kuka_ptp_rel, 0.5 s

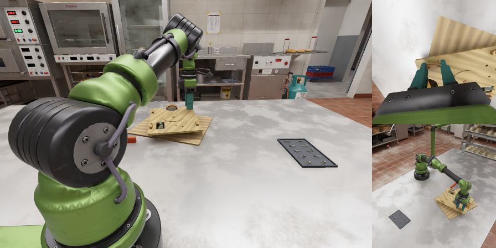R joints 29 66 38 46 -63 92 -125, 568 -158 58, 0 0 -100, -100 -10 0, 34. Camera -174 -122 314, 90 -2 -43, -3 -100 -1

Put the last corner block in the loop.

PTP_REL {A1 0.19, A2 1.10, A3 -0.20, A4 -0.10, A5 0.19, A6 -1.27, A7 0.26}
GRIP(30.7)
